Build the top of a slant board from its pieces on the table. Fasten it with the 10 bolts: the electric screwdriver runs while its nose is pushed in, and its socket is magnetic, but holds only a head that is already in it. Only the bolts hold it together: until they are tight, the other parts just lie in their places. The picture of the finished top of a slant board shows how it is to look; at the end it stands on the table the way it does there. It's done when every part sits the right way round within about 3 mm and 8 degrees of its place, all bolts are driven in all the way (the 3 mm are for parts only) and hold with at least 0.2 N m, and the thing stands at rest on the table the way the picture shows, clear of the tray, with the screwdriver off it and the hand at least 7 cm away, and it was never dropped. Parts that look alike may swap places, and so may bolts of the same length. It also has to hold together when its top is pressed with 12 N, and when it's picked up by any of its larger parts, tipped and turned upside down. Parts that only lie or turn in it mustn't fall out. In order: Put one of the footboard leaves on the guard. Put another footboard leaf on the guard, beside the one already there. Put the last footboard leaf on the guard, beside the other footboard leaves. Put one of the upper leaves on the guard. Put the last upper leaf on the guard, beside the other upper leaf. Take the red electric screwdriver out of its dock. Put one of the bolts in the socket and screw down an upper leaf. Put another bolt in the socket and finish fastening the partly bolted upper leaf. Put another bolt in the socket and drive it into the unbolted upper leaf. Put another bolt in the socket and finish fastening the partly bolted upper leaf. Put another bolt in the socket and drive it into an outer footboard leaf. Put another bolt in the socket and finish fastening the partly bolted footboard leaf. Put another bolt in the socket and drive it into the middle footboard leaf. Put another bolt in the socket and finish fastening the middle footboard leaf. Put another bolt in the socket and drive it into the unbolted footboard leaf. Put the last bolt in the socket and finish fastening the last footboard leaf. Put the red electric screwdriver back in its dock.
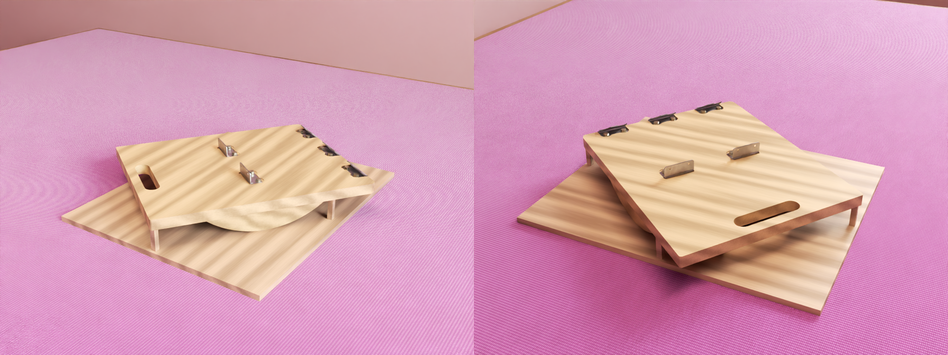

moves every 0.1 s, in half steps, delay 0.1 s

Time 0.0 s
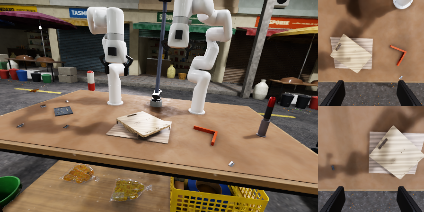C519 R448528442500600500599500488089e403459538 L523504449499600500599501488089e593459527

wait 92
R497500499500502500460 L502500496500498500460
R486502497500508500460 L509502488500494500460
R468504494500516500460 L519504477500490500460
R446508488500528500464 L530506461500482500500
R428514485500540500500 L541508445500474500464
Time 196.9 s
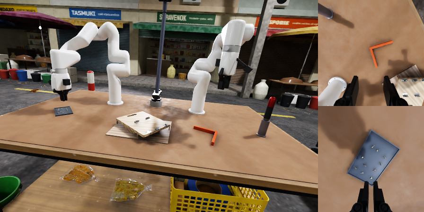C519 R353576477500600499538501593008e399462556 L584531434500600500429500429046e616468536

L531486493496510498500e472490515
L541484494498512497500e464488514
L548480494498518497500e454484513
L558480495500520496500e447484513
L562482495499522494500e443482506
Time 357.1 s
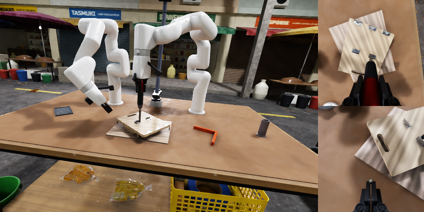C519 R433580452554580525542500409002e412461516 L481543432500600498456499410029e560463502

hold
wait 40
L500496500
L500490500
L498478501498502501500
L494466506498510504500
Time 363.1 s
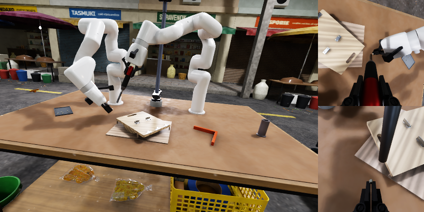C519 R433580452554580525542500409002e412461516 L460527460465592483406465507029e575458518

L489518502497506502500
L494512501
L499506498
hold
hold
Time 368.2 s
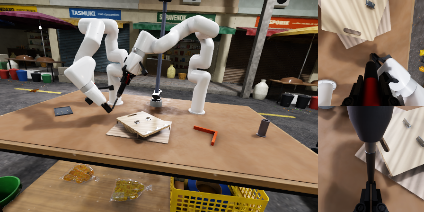C519 R433580452554580525542500409002e412461516 L455539461462591481460466415029e570459515

R500500500 L500500500
R495496499 L504492500
R487488498 L509486499500500500500
R469482500498500504500 L524480493501500497500
R451478504495500508500 L542476484503500493500
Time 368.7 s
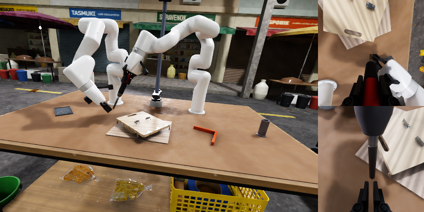C519 R431579452554580525542500409008e412461517 L456538461463591482459466415029e571458516

R429480510492498514500 L561474473504500491500
R412484516491498520500 L575478466506500487500e532498506
R400490520490500522500 L585482458508498486500
R393494525488500523500 L588486456509500483500
R390502527488498526500 L591492457509500483500
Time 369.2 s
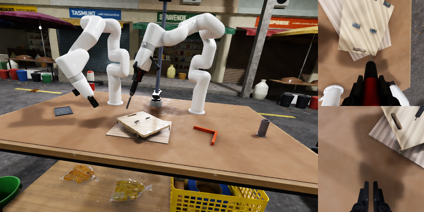C519 R412575455542589519542499409008e413459527 L473533454472595486457474414029e578458518

R392506526486498527500 L590492455509500483500
R393512525488498526500 L590496455509500483500
R395514524488498526500 L591500457509500483500
R395518524489498528500 L593504456509498483500
R395520524486498527500 L586506457507498484500
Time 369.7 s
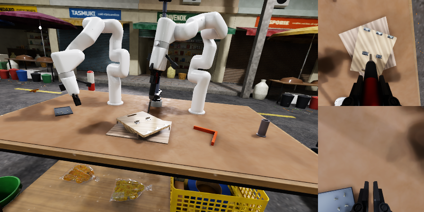C519 R380577463518598508544499410008e414458534 L499532440488599494453489412029e582458519

R393526525486498527500 L578514462507500484500
R395532524488498526500 L566522467506500487500
R405536520489498525500 L545526478504500491500
R418540519488498523500 L525526487501500495500
R439538516491498520500 L510522497
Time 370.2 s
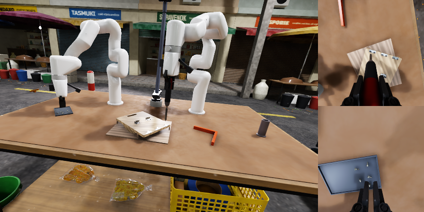C519 R353585469495600497546500411008e410458532 L516537432499600499453499412029e581458517

R460536510496500512500 L504516500
R479526503497500507500
R490520503
hold
R502504499
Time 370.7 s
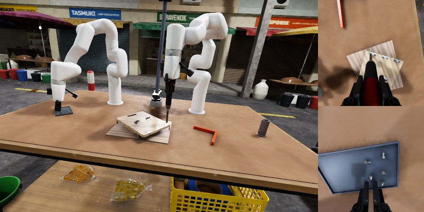C519 R345592472488599494546500411008e404460526 L517540432500600499453499412029e580458516

hold
hold
hold
hold
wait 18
R500504500500502500500 L500502500
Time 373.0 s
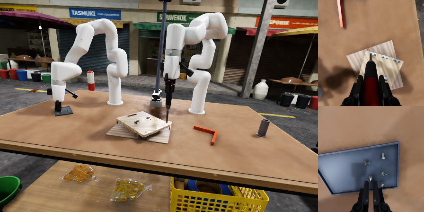C519 R345592472487599493546500411008e404460525 L517540432500600499453499412029e580458516

R498510501500504500500 L500506500
R498512501 L503506501
R500508500 L502502499
L500500500
R500504500 L500504500
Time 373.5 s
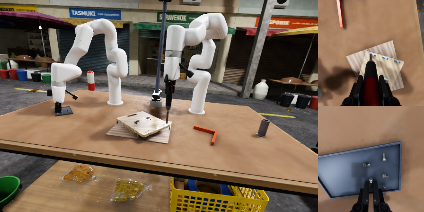C519 R345594472487599494544500410008e403461524 L517541431500600499453499412029e580458516

R500502500 L500504500
R500502500500500500495 L500504500
R500496500 L500504500
R500502500500500500492 L498506501
hold
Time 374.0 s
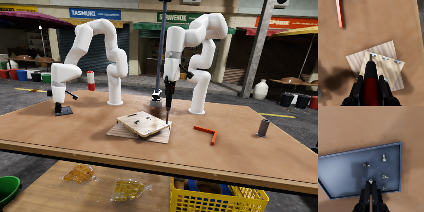C519 R345595472487599494544500410004e402461524 L517543431500600499453499412029e580458516

hold
hold
hold
hold
hold
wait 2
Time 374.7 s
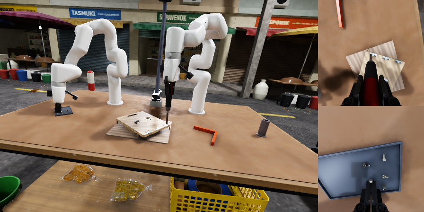C519 R345595472487599494544500410002e402461524 L517543432501600499453499412029e580458516

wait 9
R501498502 L500502500
R503492501
R505480497 L503504501
R519468493502500496500 L501508502
R537462492505500490500
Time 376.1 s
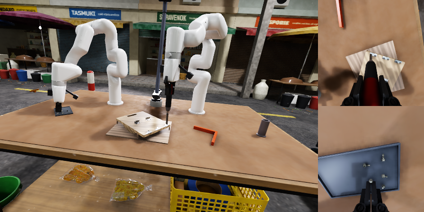C519 R346593472487599494544500410002e404460525 L517543432500600499453499412029e580458516

R561460484509502483500 L500510500
R579462480512502477500
R592466478512500474500 L501510502
R599470475514500473500
R601476474514500473500
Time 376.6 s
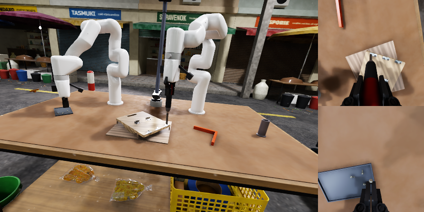C519 R363583467503600501544499410002e412458533 L517544432500600499453499412029e579458515

R606480474513502471500
R604484475515502470500 L501510502
R602488476515500470500
R604492475513500471500
R606496474513502471500
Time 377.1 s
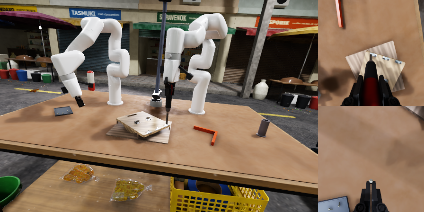C519 R391578461528595513543500410002e413458530 L517544432500600499453499412029e580458515

R607500473515502470500
R606502474513500471500 L503510501
R603508477512500474500
R593510479512502477500
R580512485509502480500e486514462
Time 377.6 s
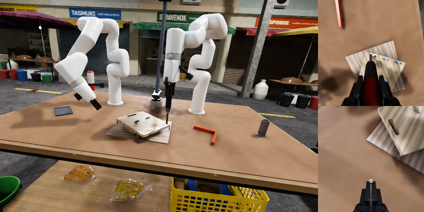C519 R419578454550583524543500410002e411461519 L517544432500600499453499412029e580458515

R558512491505502485500 L501510502
R536510497
R519508500
R507504500499500498500
hold
